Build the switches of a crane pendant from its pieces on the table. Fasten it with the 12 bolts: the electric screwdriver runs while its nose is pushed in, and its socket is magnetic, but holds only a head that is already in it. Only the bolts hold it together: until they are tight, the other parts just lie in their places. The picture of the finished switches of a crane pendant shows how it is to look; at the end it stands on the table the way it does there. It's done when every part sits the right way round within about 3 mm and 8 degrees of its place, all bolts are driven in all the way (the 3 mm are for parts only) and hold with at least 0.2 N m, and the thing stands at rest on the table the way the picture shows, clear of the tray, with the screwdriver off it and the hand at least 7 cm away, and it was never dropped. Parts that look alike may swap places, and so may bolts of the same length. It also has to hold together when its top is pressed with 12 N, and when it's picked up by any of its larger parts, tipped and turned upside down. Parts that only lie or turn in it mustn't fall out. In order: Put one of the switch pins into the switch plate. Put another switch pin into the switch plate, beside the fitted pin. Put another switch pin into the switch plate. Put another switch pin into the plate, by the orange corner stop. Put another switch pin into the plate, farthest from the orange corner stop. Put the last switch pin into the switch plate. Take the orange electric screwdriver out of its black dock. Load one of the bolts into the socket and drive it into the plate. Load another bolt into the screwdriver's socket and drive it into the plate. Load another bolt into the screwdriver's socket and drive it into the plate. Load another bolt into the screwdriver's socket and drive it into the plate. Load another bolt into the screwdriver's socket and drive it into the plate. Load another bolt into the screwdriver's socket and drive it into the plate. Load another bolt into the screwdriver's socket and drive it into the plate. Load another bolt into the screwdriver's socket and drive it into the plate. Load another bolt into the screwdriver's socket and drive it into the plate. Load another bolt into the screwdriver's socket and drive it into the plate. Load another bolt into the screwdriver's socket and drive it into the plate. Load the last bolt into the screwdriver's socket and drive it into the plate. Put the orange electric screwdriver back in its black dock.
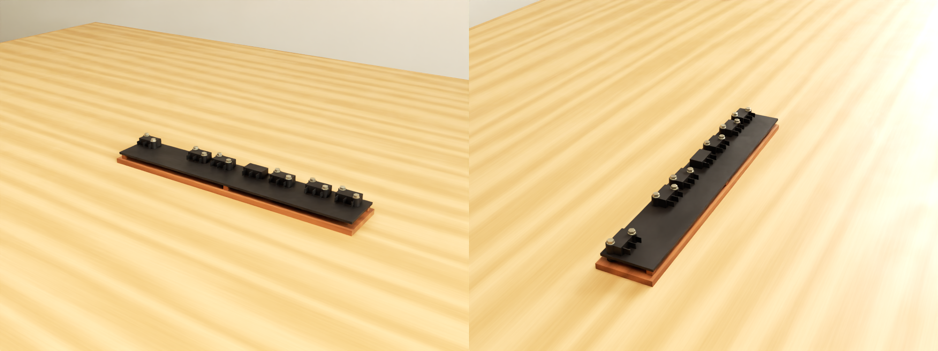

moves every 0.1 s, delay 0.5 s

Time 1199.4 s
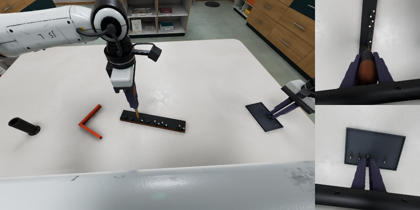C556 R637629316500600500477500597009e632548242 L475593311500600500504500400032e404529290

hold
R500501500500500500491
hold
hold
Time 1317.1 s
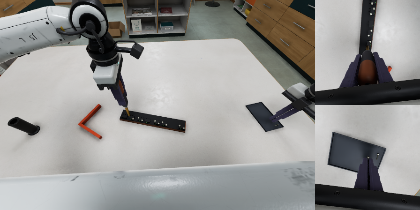C556 R633623313498600500541501409002e638535240 L467591317500600500505500400032e399531289

R448499502507474508500
R448498501508474507500
R448497501509474507500
R448496502509475507500
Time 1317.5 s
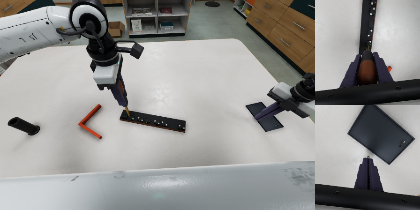C556 R613622314488599502570510429002e638536241 L467591317500600500505500400032e399531289

R448496503510475507500e495511515
R447497503511475506500
R447497502512476506500
R447497502512476506500
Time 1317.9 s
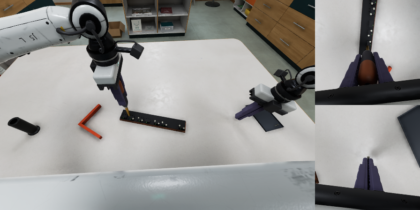C556 R590621315476597505590524464002e637540245 L467591317500600500505500400032e399531289

R447496502513476506500
R446495503514476506500
R447496502514477506500
R448496503515478506500
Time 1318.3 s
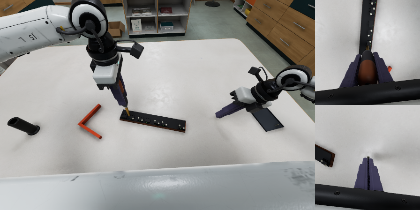C556 R567619316464593508593535505002e635545251 L467590317500600500505500400032e399531289

R449496503516478505500e483516521
R449497502517478505500
R449497501517479505500
R450497501518480505500
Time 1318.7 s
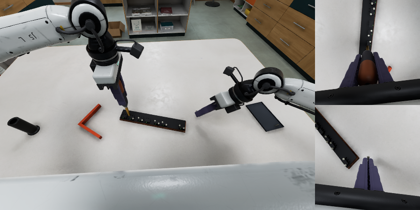C556 R543618317453588510580538546002e630553259 L467590317500600500505500400032e399531289

R451497501518481505500
R454498501517483504500
R461502502514487503500
R471509502508492502500
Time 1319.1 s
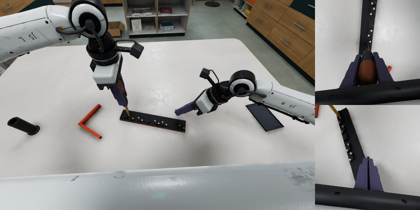C556 R523616318444582512560530574002e622561269 L467590317500600500505500400032e399531289

R481514502504496501500
R487516502
R492515501
R495512501
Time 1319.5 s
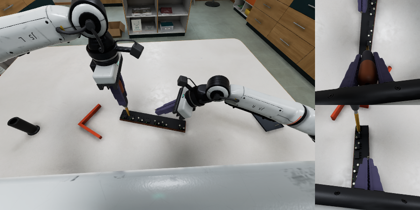C556 R500615318434574514532511594002e611569277 L467590317500600500505500400032e399531289

R497509501
R497507500
R499508500
R500508499
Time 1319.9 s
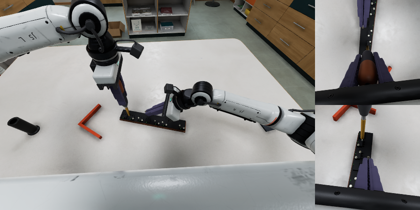C556 R488620319431571515521500598002e604574279 L467590317500600500505500400032e399531289

hold
R501509499
hold
hold
